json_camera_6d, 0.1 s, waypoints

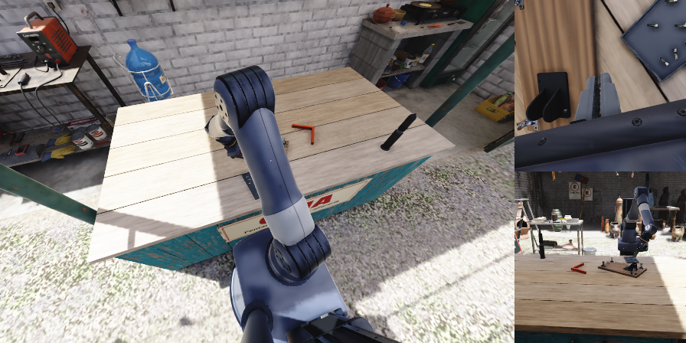R -56 -83 823, 43 36 83, 1 92 -40, 5. Base. Camera 1469, 0 -57 -82
{"arm": {"position": [-0.056, -0.083, 0.823], "rotation": [0.903, -0.181, -0.390, 0.011, 0.916, -0.401], "gripper": 0.005}, "base": [0.000, 0.000, 0.000]}

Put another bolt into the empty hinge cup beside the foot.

{"arm": {"position": [-0.061, -0.094, 0.824], "rotation": [0.944, -0.049, -0.326, -0.092, 0.910, -0.404], "gripper": 0.000}, "base": [0.000, 0.000, 0.000]}
